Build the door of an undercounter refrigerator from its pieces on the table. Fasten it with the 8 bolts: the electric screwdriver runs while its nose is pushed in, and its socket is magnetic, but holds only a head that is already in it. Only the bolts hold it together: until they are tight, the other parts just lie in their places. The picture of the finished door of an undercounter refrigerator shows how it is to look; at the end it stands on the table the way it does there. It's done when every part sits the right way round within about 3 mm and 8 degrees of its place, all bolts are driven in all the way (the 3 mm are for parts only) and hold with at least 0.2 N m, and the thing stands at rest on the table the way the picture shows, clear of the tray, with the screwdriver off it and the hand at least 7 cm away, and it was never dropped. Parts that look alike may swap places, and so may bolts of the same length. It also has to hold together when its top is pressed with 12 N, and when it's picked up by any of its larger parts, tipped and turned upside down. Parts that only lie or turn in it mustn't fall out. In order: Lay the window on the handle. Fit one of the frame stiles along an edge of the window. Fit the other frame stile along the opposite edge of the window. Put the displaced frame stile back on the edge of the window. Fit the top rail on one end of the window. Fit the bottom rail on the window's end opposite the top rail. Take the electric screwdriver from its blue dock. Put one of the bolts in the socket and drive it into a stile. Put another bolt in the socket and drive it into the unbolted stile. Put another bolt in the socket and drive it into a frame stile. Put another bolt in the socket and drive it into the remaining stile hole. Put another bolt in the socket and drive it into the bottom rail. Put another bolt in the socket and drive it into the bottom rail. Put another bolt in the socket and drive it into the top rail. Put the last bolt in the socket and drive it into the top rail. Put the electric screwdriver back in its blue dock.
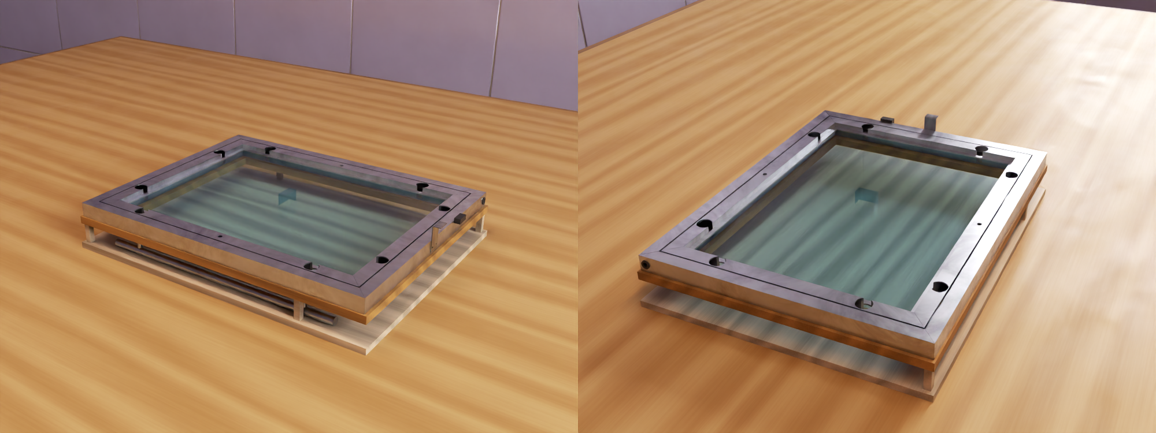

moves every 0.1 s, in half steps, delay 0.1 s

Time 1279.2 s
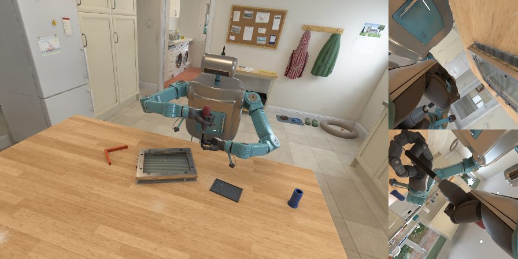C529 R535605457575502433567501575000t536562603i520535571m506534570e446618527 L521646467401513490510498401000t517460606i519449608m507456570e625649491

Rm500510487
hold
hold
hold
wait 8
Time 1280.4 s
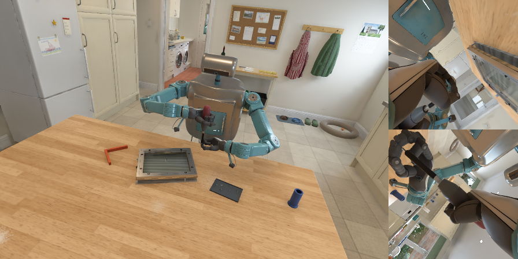C529 R535605457575502433567501575000t536562603i520535571m506534570e446618527 L521646467401513490510498401000t517460606i519449608m507456570e625649491

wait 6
Rm499510488
hold
hold
hold
hold
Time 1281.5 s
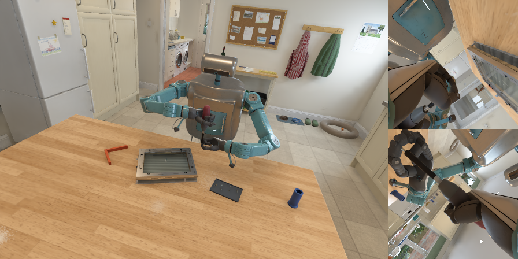C529 R535605457575502433567501575000t536562603i520535571m505534570e446618527 L521646467401513490510498401000t517460606i519449608m507456570e625649491

Rm500510488
hold
hold
Rm501510488
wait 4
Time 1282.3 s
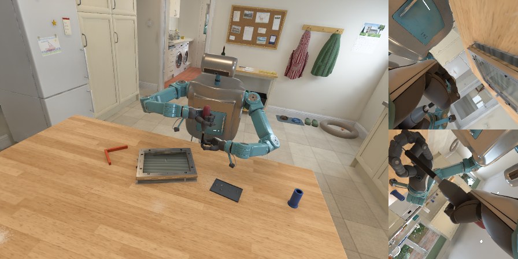C529 R535605457575502433567501575000t536562603i520535571m506534570e446618527 L521646467401513490510498401000t517460606i519449608m507456570e625649491

hold
hold
hold
hold
hold
hold
Rm500510487
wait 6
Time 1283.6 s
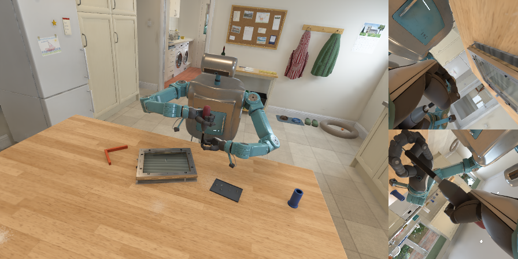C529 R535605457575502433567501575000t536562603i520535571m506534570e446618527 L521646467401513490510498401000t517460606i519449608m507456570e625649491

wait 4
Rm499510488
hold
hold
hold
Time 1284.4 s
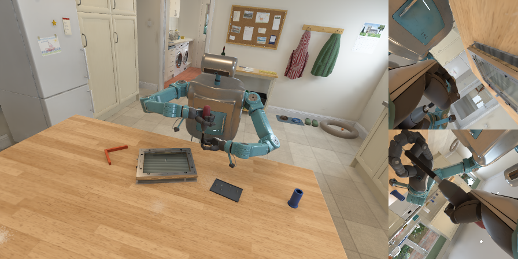C529 R535605457575502433567501575000t536562603i520535571m505534570e446618527 L521646467401513490510498401000t517460606i519449608m507456570e625649491

hold
hold
Rm500510488
hold
Rm501510488
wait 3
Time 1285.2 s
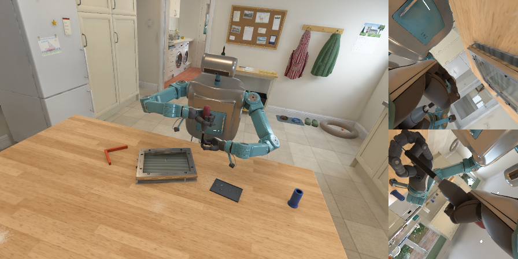C529 R535605457575502433567501575000t536562603i520535571m506534570e446618527 L521646467401513490510498401000t517460606i519449608m507456570e625649491

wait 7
Rm500510487
hold
hold
hold
hold
hold
hold
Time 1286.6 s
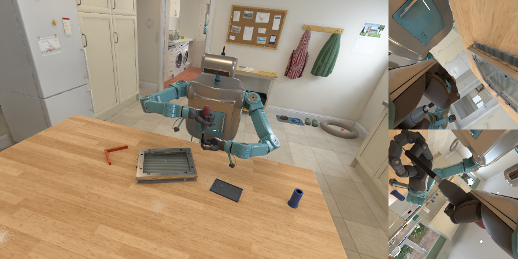C529 R535605457575502433567501575000t536562603i520535571m506534570e446618527 L521646467401513490510498401000t517460606i519449608m507456570e625649491

hold
hold
R497496503 L502502499501498497500t500500499i500499500m500500501
R492494503 L507502495504496494500t500504500i499494500m500500502
R477496508 L514506491509492488500t500506500i499491500m500501503
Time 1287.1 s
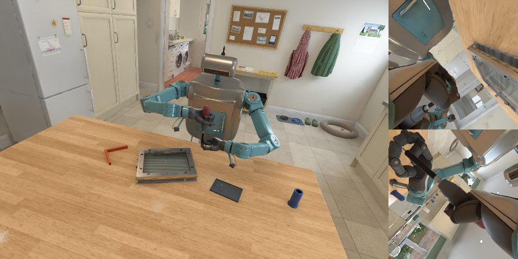C529 R534604458575502433567501575000t536562603i520535571m506534570e445617527 L522647466402516488512500401000t517462606i519446608m507457571e626649491

R460504512 L521510486511490483500i499492500m500500502
R438514518 L524512485513488478500t500504500m500500502
R423522521 L529514481516484475500m500499502
R414528527 L530514478518482474500
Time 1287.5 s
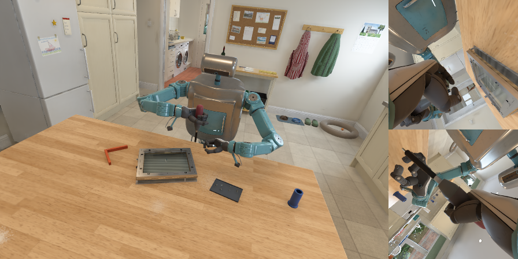C529 R522607461574502433567501574000t536562603i520535571m506534570e438620534 L528650463407531482521507402003t517466606i518440608m507457573e631646491

R412532527 L530514477518484474500
R410532526 L530516477518484474500
R410532526501498502500e466508548 L530518477516484473500
R410534526 L530518478516484473500
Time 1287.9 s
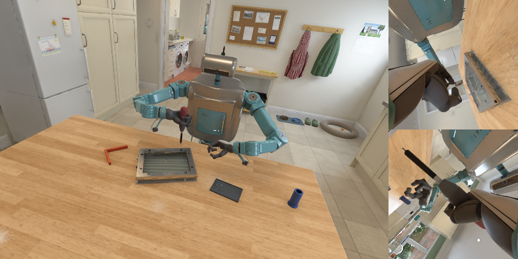C529 R503614467575503433567501575000t536562603i520535571m506534570e430623545 L535654457417551476535514407004t517467606i518440608m507456574e635641490

R411534526 L530516478518484472500
R410536526 L529516479518484474500
R410536528m499510488 L528514477518482474500
R410534528500498500500 L530516477518482472500
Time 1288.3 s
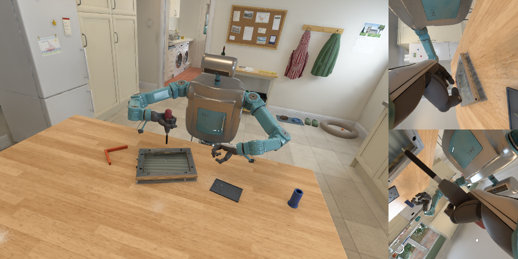C529 R484622473575503434566501575000t536562603i520535571m505534570e425625554 L542659453432569475549517415004t517467606i518440608m507456574e637636489

R411532526 L529518475518484472500
R421534522m500510488 L527518475516484473500
R437534519e494500513 L528518477516484473500
R458534513 L528518477518484474500
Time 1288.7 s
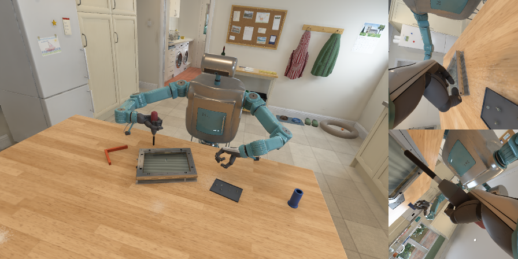C529 R467629478575502434566501575000t536562603i520535571m505534570e423627559 L549663448450584477562516424004t517467606i518440608m507456574e636632487

R475530507 L528518477518482474500
R488526502 L527518475518482472500e487476488
R498516501 L530518477518484472500
R502508499 L529518475516484473500
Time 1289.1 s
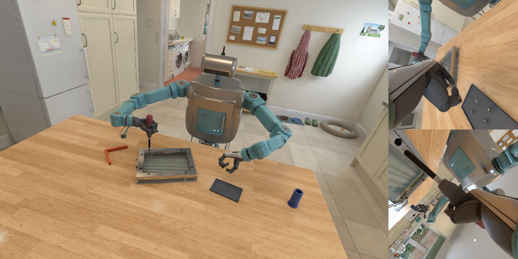C529 R464635479575502434566501575000t536562603i520535571m505534570e423628559 L556668443470594484574513434004t517467606i518440608m507456574e633628484

Rm501510488 L527518475516484473500
R500500500 L525518476516484475500
L525520476516484475500
L520524480515486477500
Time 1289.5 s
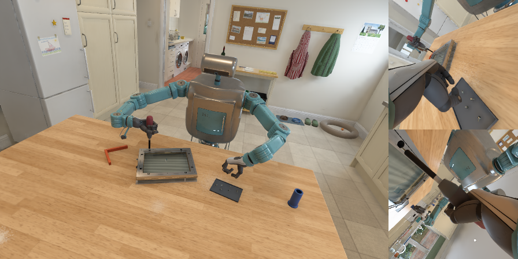C529 R464635479575502434566501575000t536562603i520535571m506534570e423628559 L563672438489599494583505445004t517467606i518440608m507456574e627625482

L515528484510488481500
L511528490506492487500
L509526495504496494500
L506524498
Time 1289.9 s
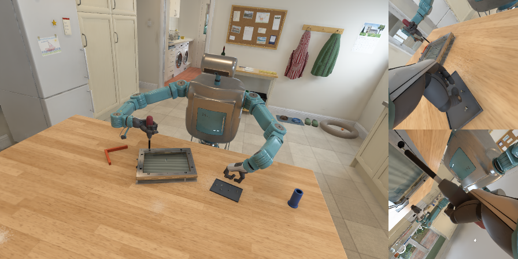C529 R464635479575502434566501575000t536562603i520535571m506534570e423628559 L566678436499600500587501451004t517467606i518440608m507456574e622626481

L501518497
hold
hold
hold
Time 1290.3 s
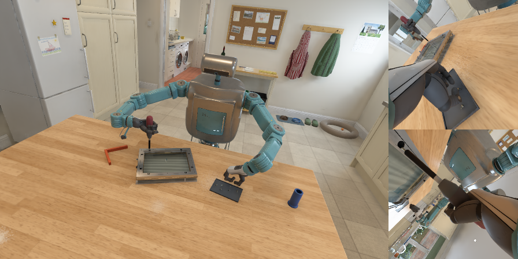C529 R464635479575502434566501575000t536562603i520535571m506534570e423628559 L566680436499600500587501450004t517467606i518440608m507456574e621627481

Rm500510489
hold
hold
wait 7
Rm499510488
